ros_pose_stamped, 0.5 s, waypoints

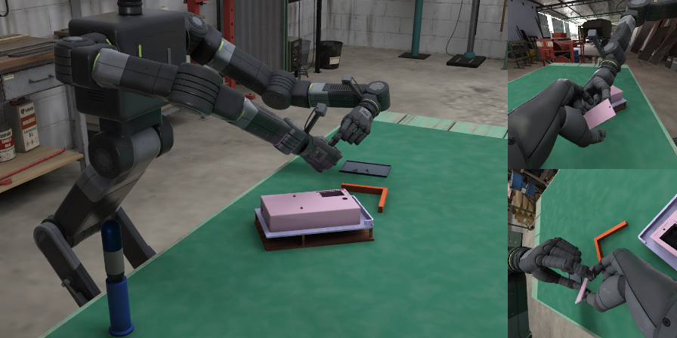R 475 227 155, -31 94 -17, 77 14 -62, 14, tips 15 27 124, 15 67 125, 6 45 63, -10 43 56, -22 41 51. L 481 240 165, -46 -54 -70, -44 83 -35, 32, tips 15 -14 124, 15 -79 125, 6 -44 74, -10 -40 66, -21 -39 60. Base. Camera 1081 -1256 719, -46 81 -37, 87 49 -1
right_pose: {position: {x: 0.4752, y: 0.2270, z: 0.1550}, orientation: {x: -0.630, y: -0.433, z: -0.182, w: 0.618}}
right_gripper: {position: 0.0140}
right_thumb: {thumb_x: 0.0152, thumb_y: 0.0267, thumb_z: 0.1242}
right_index: {index_x: 0.0154, index_y: 0.0666, index_z: 0.1252}
right_middle: {middle_x: 0.0064, middle_y: 0.0449, middle_z: 0.0629}
right_ring: {ring_x: -0.0099, ring_y: 0.0427, ring_z: 0.0556}
right_little: {little_x: -0.0216, little_y: 0.0415, little_z: 0.0507}
left_pose: {position: {x: 0.4811, y: 0.2397, z: 0.1646}, orientation: {x: 0.162, y: -0.908, z: 0.244, w: 0.298}}
left_gripper: {position: 0.0321}
left_thumb: {thumb_x: 0.0151, thumb_y: -0.0143, thumb_z: 0.1242}
left_index: {index_x: 0.0152, index_y: -0.0792, index_z: 0.1253}
left_middle: {middle_x: 0.0062, middle_y: -0.0437, middle_z: 0.0743}
left_ring: {ring_x: -0.0097, ring_y: -0.0403, ring_z: 0.0661}
left_little: {little_x: -0.0213, little_y: -0.0391, little_z: 0.0598}
base: {forward: 0.0000, left: 0.0000, turn_left: 0.000}

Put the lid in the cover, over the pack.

right_pose: {position: {x: 0.4752, y: 0.2270, z: 0.1551}, orientation: {x: -0.630, y: -0.433, z: -0.182, w: 0.619}}
right_gripper: {position: 0.0001}
right_thumb: {thumb_x: 0.0192, thumb_y: 0.0618, thumb_z: 0.1102}
right_index: {index_x: 0.0210, index_y: 0.0318, index_z: 0.1094}
right_middle: {middle_x: 0.0064, middle_y: 0.0448, middle_z: 0.0631}
right_ring: {ring_x: -0.0100, ring_y: 0.0427, ring_z: 0.0557}
right_little: {little_x: -0.0210, little_y: 0.0409, little_z: 0.0510}
left_pose: {position: {x: 0.4807, y: 0.2391, z: 0.1641}, orientation: {x: 0.162, y: -0.908, z: 0.244, w: 0.298}}
left_gripper: {position: 0.0049}
left_thumb: {thumb_x: 0.0159, thumb_y: -0.0268, thumb_z: 0.1228}
left_index: {index_x: 0.0160, index_y: -0.0650, index_z: 0.1239}
left_middle: {middle_x: 0.0062, middle_y: -0.0437, middle_z: 0.0723}
left_ring: {ring_x: -0.0097, ring_y: -0.0403, ring_z: 0.0641}
left_little: {little_x: -0.0213, little_y: -0.0391, little_z: 0.0578}
base: {forward: -0.0001, left: 0.0001, turn_left: 0.000}
